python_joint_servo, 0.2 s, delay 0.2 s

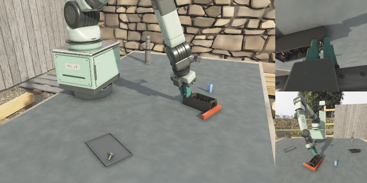R joints 20 56 19 111 38 16 69, 460 26 62, 10 42 -90, -92 39 8, 14. Camera 638 -919 476, -36 84 -40, 92 39 -1
arm.servo_j([0.344, 0.974, 0.327, 1.933, 0.656, 0.281, 1.201])
arm.gripper.move(0.014)

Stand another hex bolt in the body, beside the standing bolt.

arm.servo_j([0.343, 0.981, 0.327, 1.928, 0.656, 0.278, 1.198])
arm.gripper.move(0.009)
